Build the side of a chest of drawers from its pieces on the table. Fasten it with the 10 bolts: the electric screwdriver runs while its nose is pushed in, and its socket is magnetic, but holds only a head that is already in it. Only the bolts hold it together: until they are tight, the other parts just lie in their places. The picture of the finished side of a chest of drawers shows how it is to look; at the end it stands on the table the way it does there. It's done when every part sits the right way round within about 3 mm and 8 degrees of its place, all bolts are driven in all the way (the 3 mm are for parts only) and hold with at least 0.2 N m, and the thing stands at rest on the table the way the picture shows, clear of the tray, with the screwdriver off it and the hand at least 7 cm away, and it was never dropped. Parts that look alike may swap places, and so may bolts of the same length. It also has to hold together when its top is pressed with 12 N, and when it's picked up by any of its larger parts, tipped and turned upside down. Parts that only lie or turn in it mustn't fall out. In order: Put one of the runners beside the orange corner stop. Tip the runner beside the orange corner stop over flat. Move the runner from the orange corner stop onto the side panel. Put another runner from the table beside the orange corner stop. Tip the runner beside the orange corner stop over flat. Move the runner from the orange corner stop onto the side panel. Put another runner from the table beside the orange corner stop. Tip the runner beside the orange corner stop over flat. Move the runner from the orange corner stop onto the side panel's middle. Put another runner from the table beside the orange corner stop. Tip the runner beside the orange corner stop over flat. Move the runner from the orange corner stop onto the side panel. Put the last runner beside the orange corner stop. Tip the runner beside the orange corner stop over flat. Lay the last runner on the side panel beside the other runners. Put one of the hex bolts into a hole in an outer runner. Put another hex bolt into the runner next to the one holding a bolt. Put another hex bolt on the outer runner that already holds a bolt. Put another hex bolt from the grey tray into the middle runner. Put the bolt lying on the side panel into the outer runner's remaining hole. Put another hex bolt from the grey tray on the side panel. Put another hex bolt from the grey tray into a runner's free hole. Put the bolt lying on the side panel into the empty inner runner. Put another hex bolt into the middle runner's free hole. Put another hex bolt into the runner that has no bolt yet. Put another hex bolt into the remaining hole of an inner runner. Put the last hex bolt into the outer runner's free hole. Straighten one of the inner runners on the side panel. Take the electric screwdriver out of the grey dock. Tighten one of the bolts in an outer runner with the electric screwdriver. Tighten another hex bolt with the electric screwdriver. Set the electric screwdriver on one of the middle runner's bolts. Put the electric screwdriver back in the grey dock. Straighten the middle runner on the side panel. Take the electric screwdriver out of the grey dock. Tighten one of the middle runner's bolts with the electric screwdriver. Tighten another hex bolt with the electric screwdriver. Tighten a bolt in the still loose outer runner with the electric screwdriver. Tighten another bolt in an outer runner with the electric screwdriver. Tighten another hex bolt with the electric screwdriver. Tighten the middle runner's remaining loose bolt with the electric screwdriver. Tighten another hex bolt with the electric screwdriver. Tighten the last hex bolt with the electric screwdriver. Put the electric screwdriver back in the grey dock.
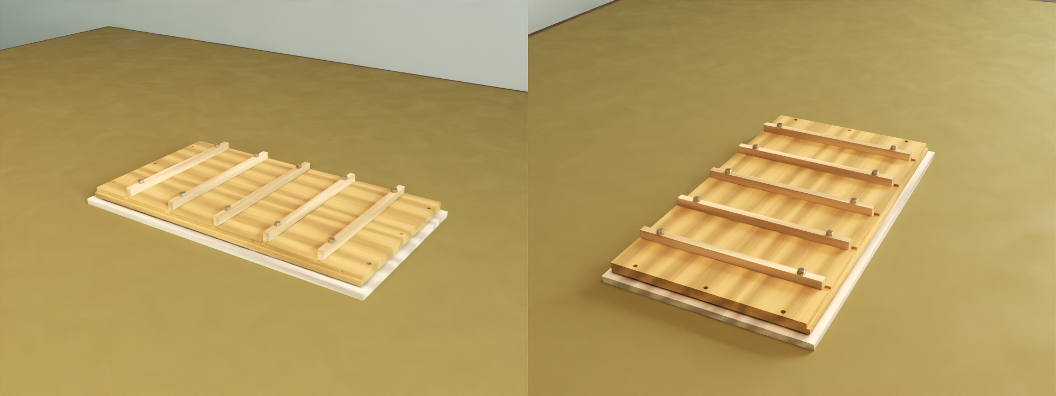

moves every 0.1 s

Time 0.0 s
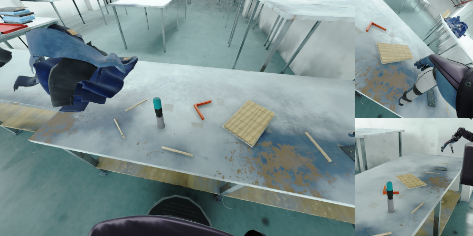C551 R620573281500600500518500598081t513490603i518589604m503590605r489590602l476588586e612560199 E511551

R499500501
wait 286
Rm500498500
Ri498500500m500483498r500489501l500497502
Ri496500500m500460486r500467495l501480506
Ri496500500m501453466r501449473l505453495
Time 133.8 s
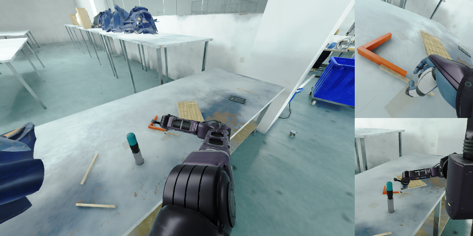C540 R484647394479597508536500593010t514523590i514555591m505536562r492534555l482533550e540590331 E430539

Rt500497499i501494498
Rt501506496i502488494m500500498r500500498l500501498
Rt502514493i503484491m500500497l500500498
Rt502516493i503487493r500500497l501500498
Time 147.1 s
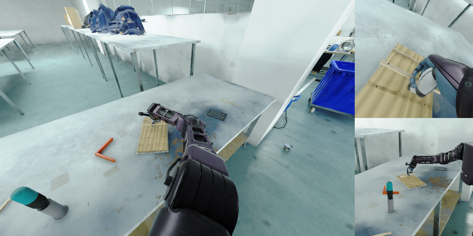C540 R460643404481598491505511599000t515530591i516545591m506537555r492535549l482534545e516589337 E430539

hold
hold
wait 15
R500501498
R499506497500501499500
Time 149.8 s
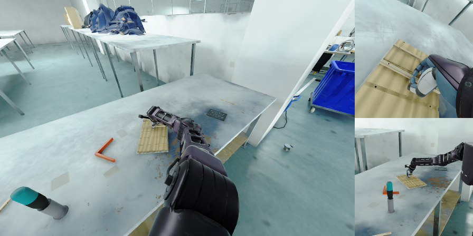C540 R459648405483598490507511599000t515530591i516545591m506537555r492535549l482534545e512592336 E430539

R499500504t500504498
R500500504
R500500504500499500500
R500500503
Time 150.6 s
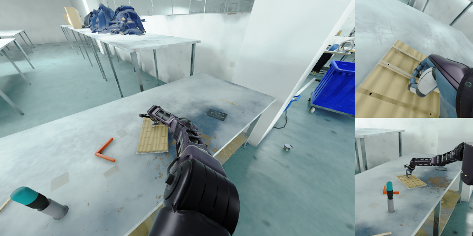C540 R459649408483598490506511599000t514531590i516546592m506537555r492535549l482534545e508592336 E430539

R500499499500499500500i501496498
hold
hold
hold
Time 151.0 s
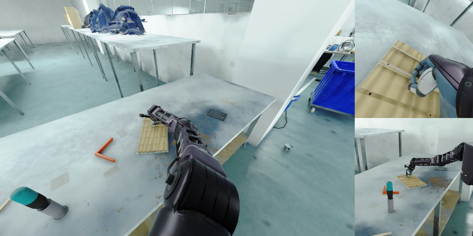C540 R459649408483598490505511599000t514531590i516546592m506537555r492535549l482534545e508592336 E430539

hold
R500500499501499500500
R500500500501498501500t501503499
R500500500500497501500
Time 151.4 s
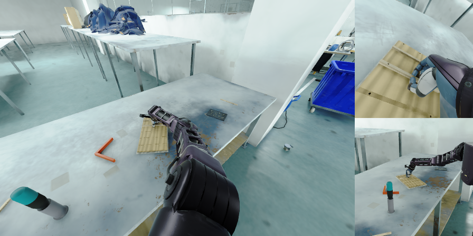C540 R459649409482598490503511599000t514531590i516546592m506537555r492535549l482534545e508592336 E430539

R500500500500497501500
R500499500501497501500
R500499500501497501500
R500499501501497501500
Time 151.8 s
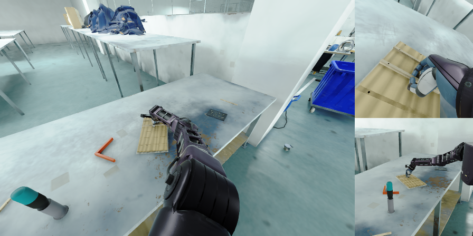C540 R459649409481598490499510599000t515530591i516545591m506537555r492535549l482534545e509592336 E430539

R500499500501497501500
hold
hold
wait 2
Ri500497498
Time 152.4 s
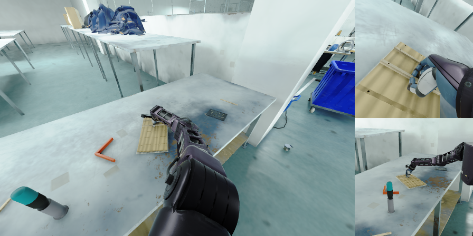C540 R459649409481598490497509600000t515530591i516545591m506537555r492535549l482534545e509592337 E430539

R500500499502500500500
R500500499505500500500
R500500499507500501500
R500501498508500501500
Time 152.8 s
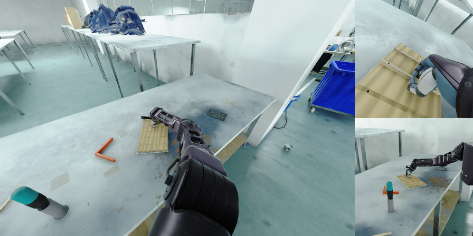C540 R459649410481598496496503600000t515530591i516545591m506537555r492535549l482534545e512593336 E430539

R500501498508500501500
R500500498508500501500t500505498
R500500499506500501500t500504498
R500500499
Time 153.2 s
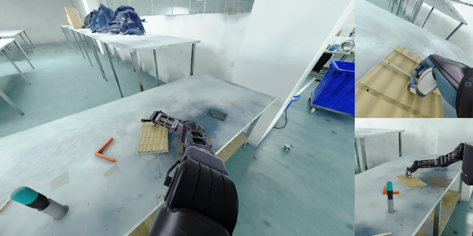C540 R459650409479598507496492600000t515530591i516545591m506537555r492535549l482534545e516594335 E430539

R500500499501500500500
hold
hold
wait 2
Re498507496
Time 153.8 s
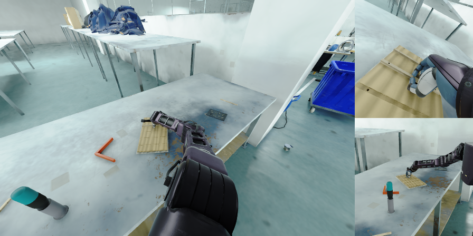C540 R459650409479598507496492600000t515530590i516545591m506537555r492535549l482534545e516595335 E430539

Rt500502499i500499499
Rt500499500i500501500
Rt500497500i500502500
Rt500496500i500504500
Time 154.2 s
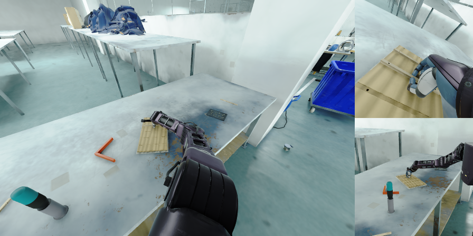C540 R459650409479598507496492600000t515529590i516546591m506537555r492535549l482534545e516596334 E430539

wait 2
Rt500498501
Rt500498501
R500498499t500497501
R500495499
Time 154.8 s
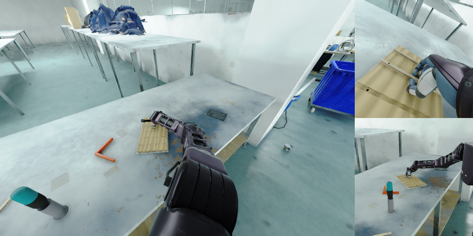C540 R459649409479598507496492600005t515526590i516550591m506537555r492535549l482534545e516596334 E430539

R501490499499500500500t500499501i499501500
R501485498498500500500t500502500i499502500m500499503r500500502l500500501
R500481498497499501500m500500505r500500503l500500503
R500478499496499501500m500500505r500500503
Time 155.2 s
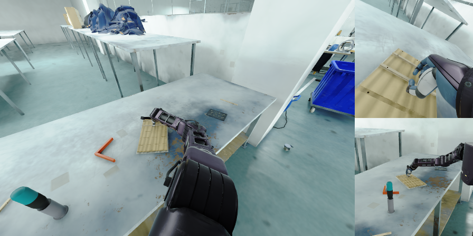C540 R459644409479598505496494600006t515526591i515551591m506537558r492535551l482534546e518593335 E430539

R500478500495500501500t500501500m500500504r499500503l500500502
R501480500496500501500l500500501
R501488499497500500500r500500502l500500501
R501494499
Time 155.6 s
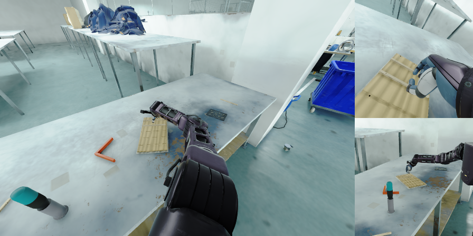C540 R459637409478597499496500600005t515527591i515552591m506537562r491535554l482534548e519589337 E430539

hold
Rr500499501l500499501
Rl500499502
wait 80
B500499500
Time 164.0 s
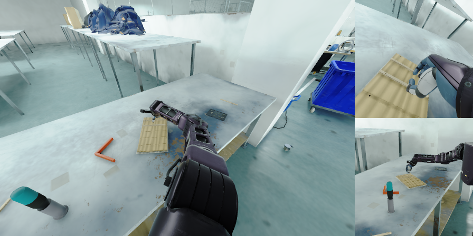C540 R459637409478597499496501600005t515527591i515552591m506537562r492534555l482533550e518589337 E430539

B497495500
B493488500
B489481500
B484474499
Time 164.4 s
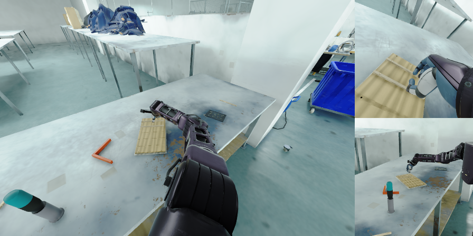C540 R460636410478598499496500600005t515527591i515552591m506537562r492534555l482533550e520589339 E430539

B480467499
B477460500
B474455500
B472451499
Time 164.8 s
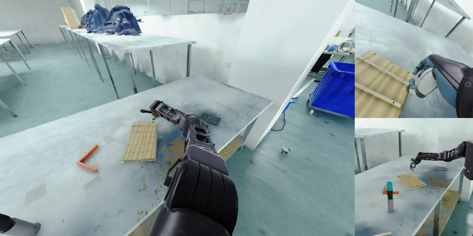C540 R460637409478598499496501600005t515527591i515552591m506537562r492534555l482533550e519589338 E430539

B469447499
B468445499
B467444499
B466443499
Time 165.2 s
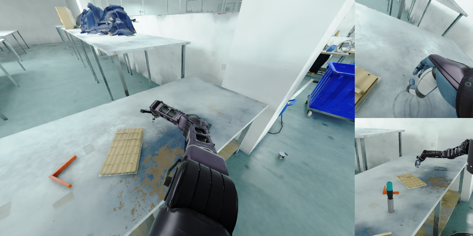C540 R459637409478597499496501600005t515527591i515552591m506537562r492534555l482533550e521589340 E430539

B466442500
B468443500
B469446499
B470450499
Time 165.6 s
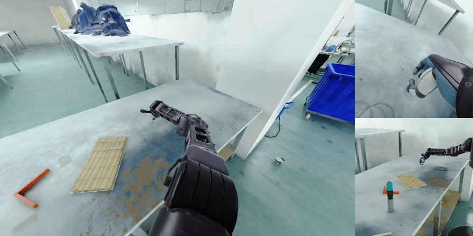C540 R459637409478597498496501600005t515527591i515552591m506537562r492534555l482533550e520589339 E430539

B471452499
B475457499
B478463499
B482469500
